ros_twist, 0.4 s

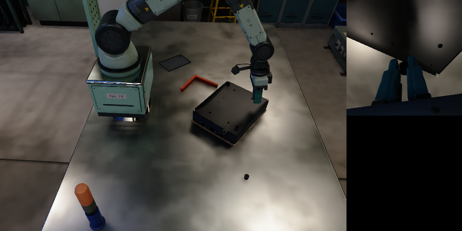R 540 -44 117, 13 -7 -99, -1 100 -7, 14. Camera 266 -872 831, -5 70 -71, 100 7 -1

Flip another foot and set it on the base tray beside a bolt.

twist: {linear: {x: 0.070, y: 0.097, z: -0.041}, angular: {x: 0.13, y: -0.26, z: -0.02}}
gripper: {position: 0.012}
